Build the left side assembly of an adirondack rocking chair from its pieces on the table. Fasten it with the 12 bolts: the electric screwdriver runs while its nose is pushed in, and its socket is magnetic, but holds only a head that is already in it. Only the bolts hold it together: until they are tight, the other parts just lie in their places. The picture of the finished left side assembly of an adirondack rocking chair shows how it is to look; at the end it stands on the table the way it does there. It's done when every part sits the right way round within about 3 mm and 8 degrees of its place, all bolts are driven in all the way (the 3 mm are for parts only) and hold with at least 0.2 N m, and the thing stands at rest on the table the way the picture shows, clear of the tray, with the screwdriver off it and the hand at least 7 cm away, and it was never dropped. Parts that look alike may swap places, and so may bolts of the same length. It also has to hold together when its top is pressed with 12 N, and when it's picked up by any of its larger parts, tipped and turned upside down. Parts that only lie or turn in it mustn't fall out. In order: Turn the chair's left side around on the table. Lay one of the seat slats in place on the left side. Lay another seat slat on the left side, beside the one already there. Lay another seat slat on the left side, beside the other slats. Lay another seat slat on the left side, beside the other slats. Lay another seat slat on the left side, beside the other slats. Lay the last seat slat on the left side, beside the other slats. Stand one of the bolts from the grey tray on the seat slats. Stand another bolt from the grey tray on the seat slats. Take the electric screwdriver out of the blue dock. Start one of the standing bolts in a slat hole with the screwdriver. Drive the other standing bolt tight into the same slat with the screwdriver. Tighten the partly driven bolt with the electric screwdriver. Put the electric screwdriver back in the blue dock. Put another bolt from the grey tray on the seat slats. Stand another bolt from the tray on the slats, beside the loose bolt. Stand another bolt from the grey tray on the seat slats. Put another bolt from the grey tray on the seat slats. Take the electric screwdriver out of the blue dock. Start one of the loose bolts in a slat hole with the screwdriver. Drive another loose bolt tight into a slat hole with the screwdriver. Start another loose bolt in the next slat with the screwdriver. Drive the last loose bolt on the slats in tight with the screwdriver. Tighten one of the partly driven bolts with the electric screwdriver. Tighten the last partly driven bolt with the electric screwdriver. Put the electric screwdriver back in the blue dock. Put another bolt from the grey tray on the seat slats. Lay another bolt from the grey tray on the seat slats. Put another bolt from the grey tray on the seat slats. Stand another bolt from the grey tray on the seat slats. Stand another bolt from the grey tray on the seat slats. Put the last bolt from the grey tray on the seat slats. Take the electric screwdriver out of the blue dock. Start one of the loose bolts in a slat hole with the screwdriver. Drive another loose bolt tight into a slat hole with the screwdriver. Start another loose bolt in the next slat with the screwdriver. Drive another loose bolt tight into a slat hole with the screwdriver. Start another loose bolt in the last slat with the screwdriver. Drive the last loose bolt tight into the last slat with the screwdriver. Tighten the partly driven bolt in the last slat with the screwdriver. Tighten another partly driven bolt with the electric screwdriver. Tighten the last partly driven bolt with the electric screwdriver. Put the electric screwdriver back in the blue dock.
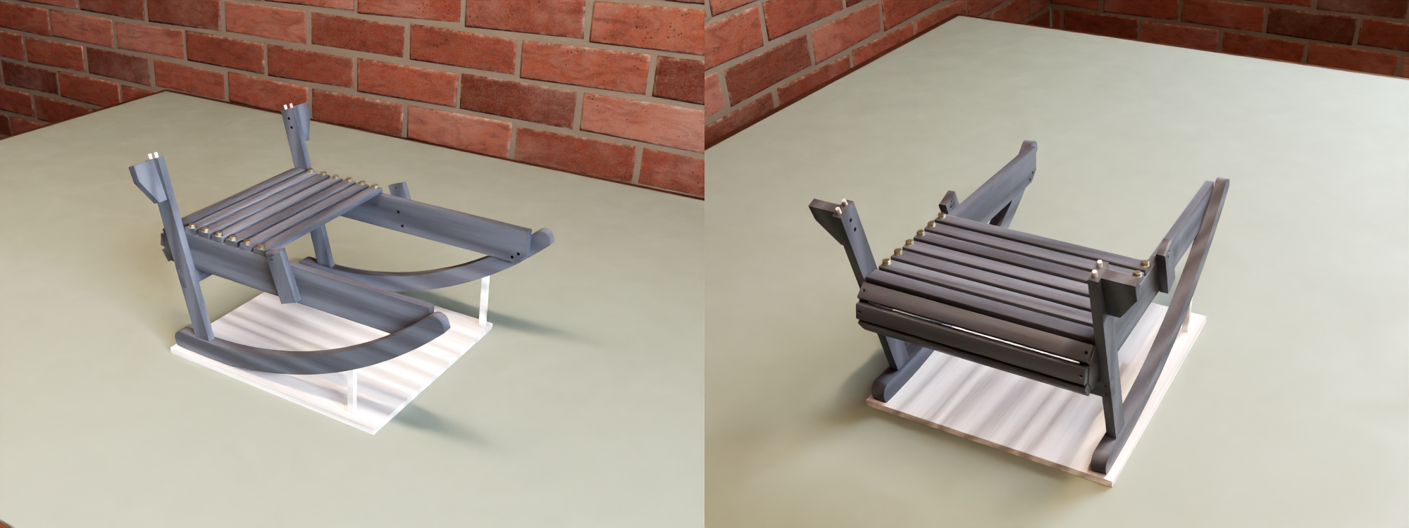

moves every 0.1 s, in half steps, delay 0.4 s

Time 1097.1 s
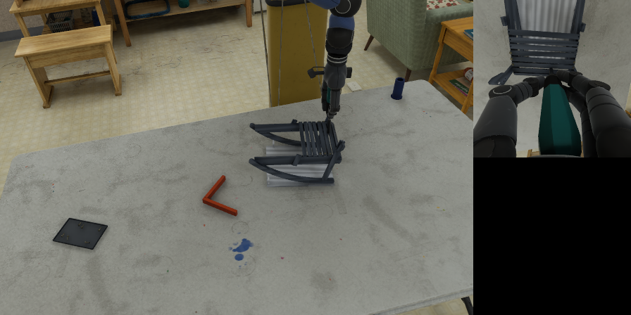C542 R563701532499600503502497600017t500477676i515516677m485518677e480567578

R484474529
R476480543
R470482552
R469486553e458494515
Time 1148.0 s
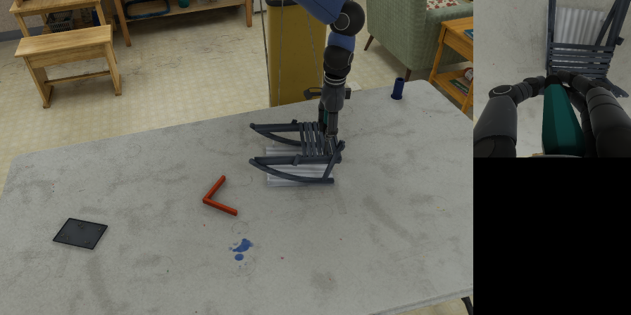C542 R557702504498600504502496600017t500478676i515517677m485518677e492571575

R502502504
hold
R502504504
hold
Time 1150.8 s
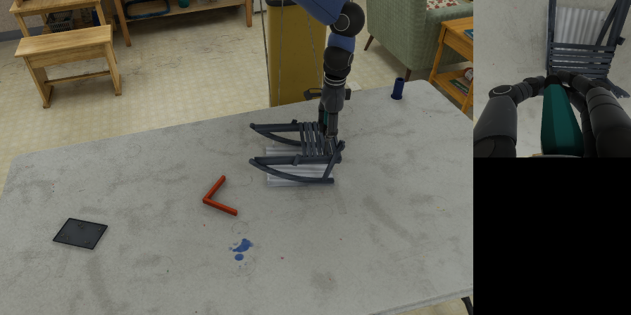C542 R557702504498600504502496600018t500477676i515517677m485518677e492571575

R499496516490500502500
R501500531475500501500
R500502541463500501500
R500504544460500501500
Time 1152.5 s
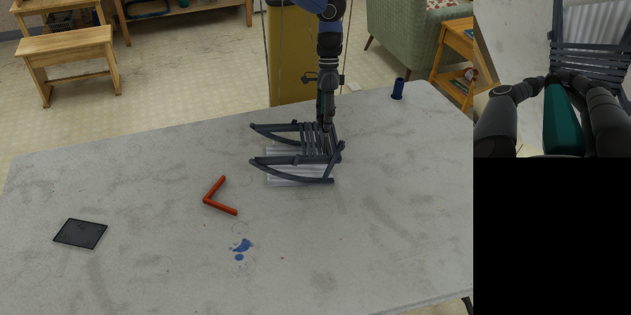C542 R557703516497592461502539592018t500477676i515517677m485518678e472568580

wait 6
R502492504
R500488506
R502478510
R507472515503500500500
R519468526504500501500
R529470539506500500500
R542474551506500500500
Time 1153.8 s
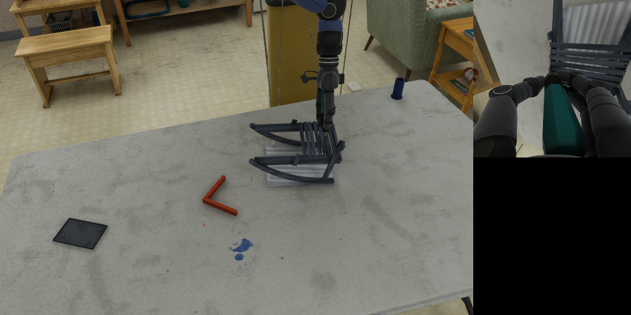C542 R557703516497592461502539592018t500477676i515517677m485518678e472568580

R551480562507500501500e537490490
R559486572510500501500
R564492577510500501500
R566496582508502500500e555504489
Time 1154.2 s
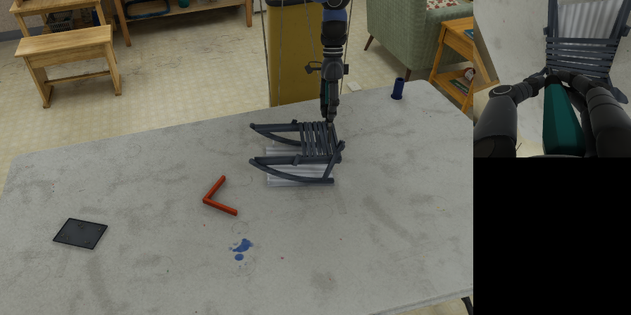C542 R561697521498593463502537593018t500477676i515517677m485518678e472565580

R566496582508502500500
R563496582510500501500
R563496582510500501500
R563498582508500500500e559506490
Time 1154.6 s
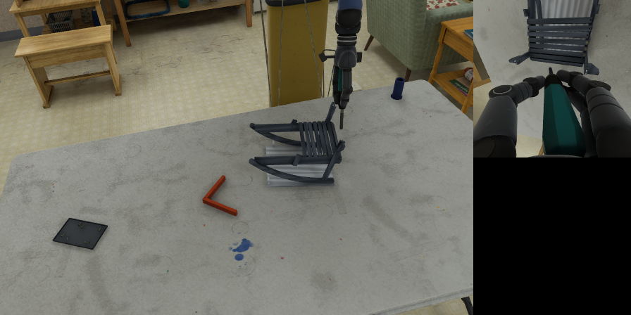C542 R575695538497595470502531595018t500477676i515517677m485518678e481563578

R566498582508500500500
R567496580508500500500
R567500580510498501500
R566494579508498500500e565508498
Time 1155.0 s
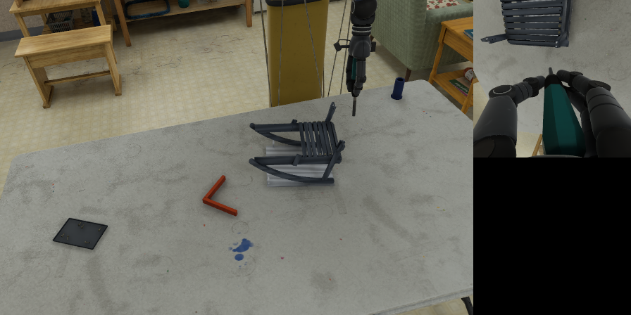C542 R589695555497597475503525597018t500477676i515517677m485518678e494563575

R566494579508500500500
R564492577508500500500
R567494577510500501500e571502504
R570494577508500500500e585472512
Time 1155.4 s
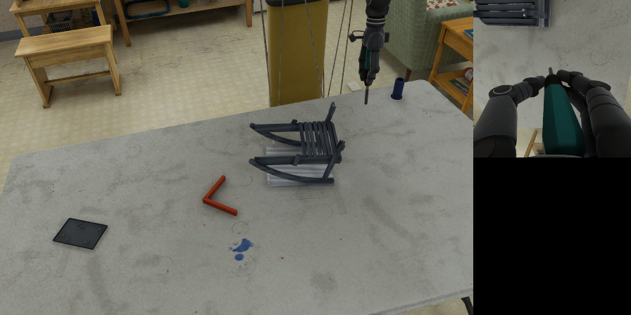C542 R604696572498598482502518598018t500477676i515517677m485518678e508565574

R570496580508500500500e584476513
R566496582508500500500
R563494579510500498500
R560498579510500498500e563518512
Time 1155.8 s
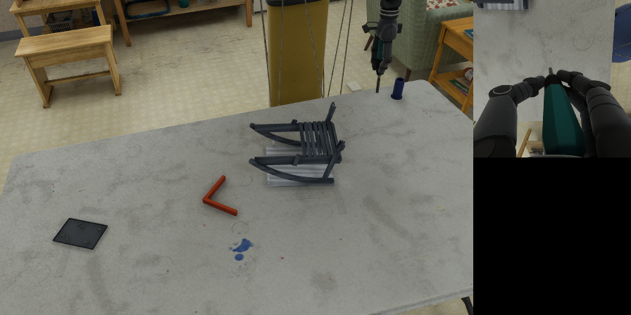C542 R618695588498599488502512599018t500477676i515517677m485518678e524566574

R563498579508500500500
R564498580508500500500
R563498576508500500500
R556506569508500500500
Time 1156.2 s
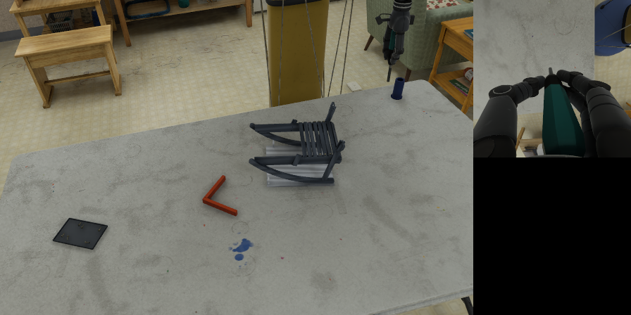C542 R633695605498600494502506600018t500477676i515517677m485518678e541564576

R545516557508500500500
R535520544507500498500
R526518530506500500500e524522509
R515518519
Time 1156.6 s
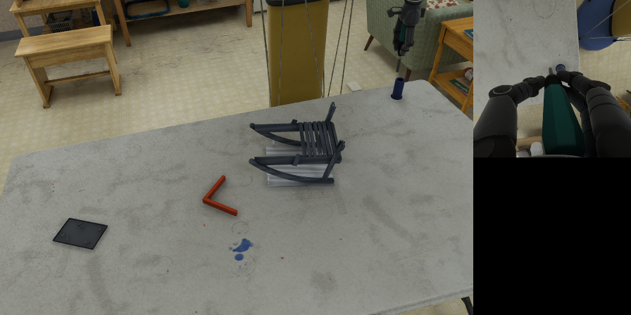C542 R647696622498600500502500600018t500477676i515517677m485518678e557568580

R506512508
R503502503501500499500
R500500503
hold
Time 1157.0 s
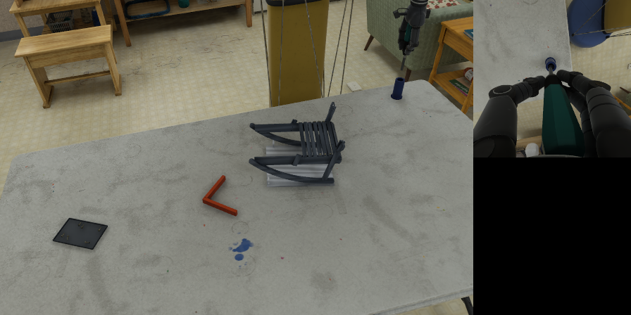C542 R654701630498600505502495600018t500477676i515517677m485518678e566574582

hold
hold
hold
hold
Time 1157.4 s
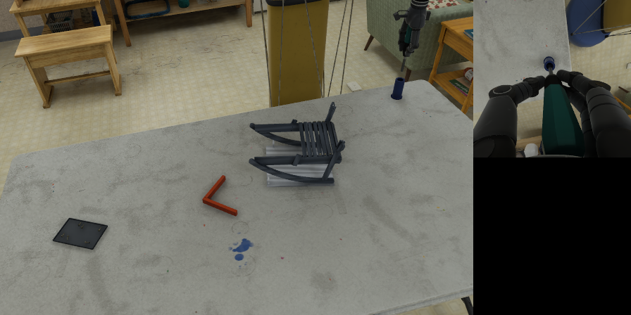C542 R654703630498600506502494600018t500477676i515517677m485518678e566576583

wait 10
R500498503
R500504503
R502512504
R503524503
R503534503
R503540503
R503544503
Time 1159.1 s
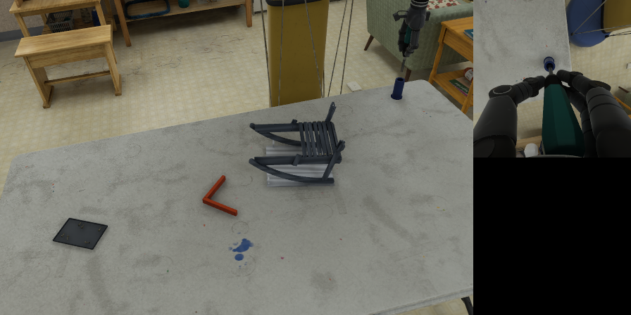C542 R654703630498600506502494600018t500477676i515517677m485518678e566576582

R500550503m500482492
R500550503
R500544503
R499536501e506522503
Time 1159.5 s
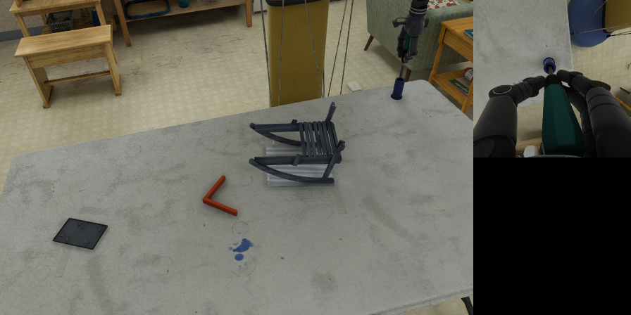C542 R654711630498600506502494600018t500477676i515517677m485518678e567582583

R500526503
R501518501
R501516501
R500518503
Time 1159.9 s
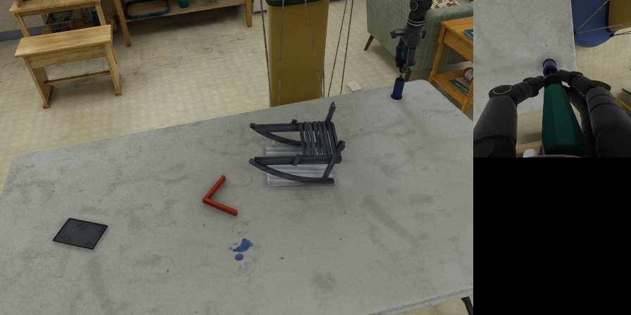C542 R654722630498600506502494600018t500477676i515517677m485518677e569590584

R500516503
R500512503
R500508503
R501502501
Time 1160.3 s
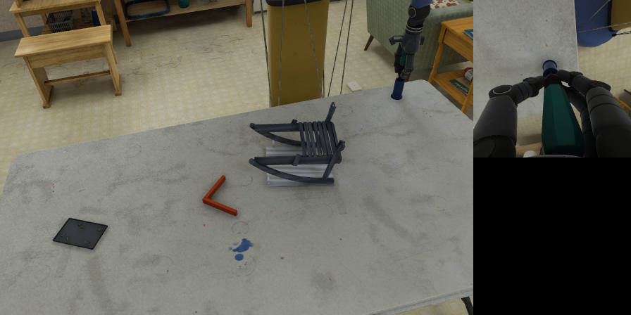C542 R655728630498600506502494600018t500477676i515517677m485518677e570593584

Ri500483493
R500498503
hold
hold
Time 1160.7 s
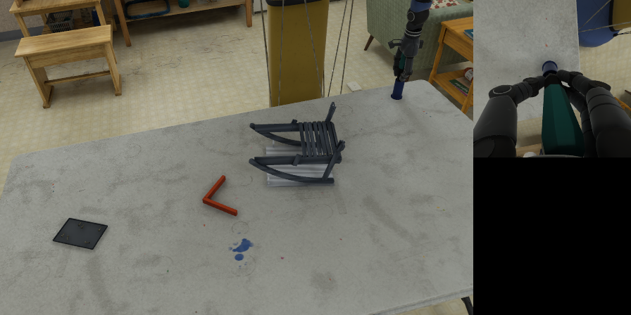C542 R654731630498600506502494600018t500477676i515517677m485518677e570596585

hold
R500498503t500518494i500484494m500484494
Rt500508497i500493497m500493497
Rt500499500i500501500m500501500
Rt500499500i500502500m500502500
Rt500498499i500503500m500503500
Rt500498499i500504500m500504500
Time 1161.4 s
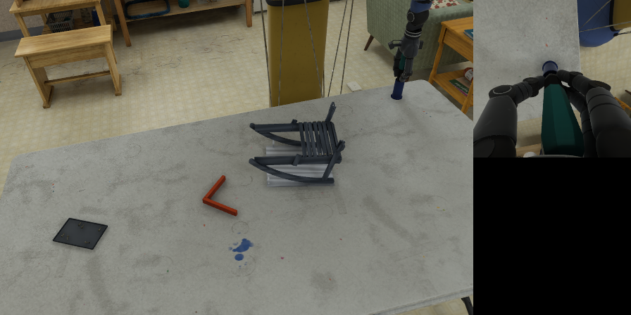C542 R654732630498600505502495600018t500477676i515517677m485518677e570596585

Rt500491499i500513500m500512500
Rt500480500i500520500m500519500
Rt500480500i500522500m500521500
Rt500489500
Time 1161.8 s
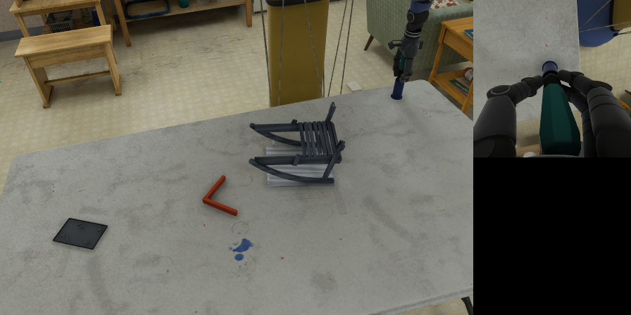C542 R654732630498600506502494600024t500473676i515519677m485521678e570596585

Ri500508500m500508500
Rt500500501
hold
hold
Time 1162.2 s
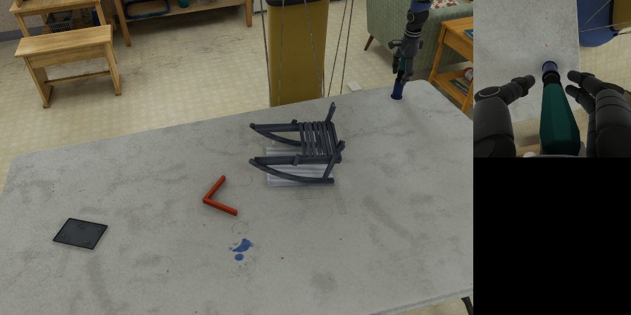C542 R654732630498600506502494600064t500454676i515540678m485540678e570596585

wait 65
R500494503
R501486501
R501478501
R501468501
R499454501
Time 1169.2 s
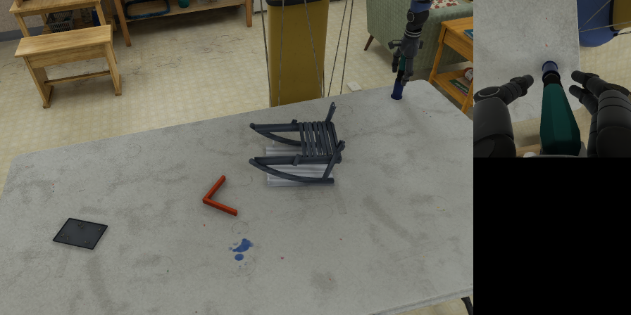C542 R654732630498600506502494600069t500453677i515545678m485545678e570596585

R499440501
R500430503
R500424503e494446497
R501420501
